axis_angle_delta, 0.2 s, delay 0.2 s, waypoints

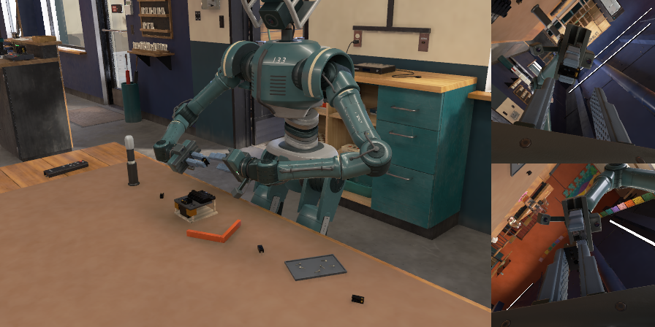R 393 -5 218, -15 99 2, -83 -14 54, 13. L 384 56 231, 15 -99 -6, 58 4 81, 42. Base. Camera 1211 1233 722, -59 -74 -33, -77 63 -3

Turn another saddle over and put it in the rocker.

right position: 0.2 0.5 0.4; rotation: 0.50 0.87 0.00 3.2; gripper: 0.0
left position: 0.1 -0.4 0.0; rotation: 0.19 -0.98 0.11 0.2
base: -0.1 0.0 0.0
